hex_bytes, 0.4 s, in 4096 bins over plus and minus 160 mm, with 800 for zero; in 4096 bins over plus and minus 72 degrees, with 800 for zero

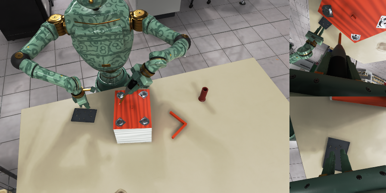R -360 1097 716, 15 99 2, 37 -4 -93, 15. L -90 848 650, -66 73 -18, 46 19 -87, 36. Base. Camera 1219, -1 82 58, 100 2 0

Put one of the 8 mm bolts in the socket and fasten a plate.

6BD791A81841740795DD577EC257566939B470CC2F800800800
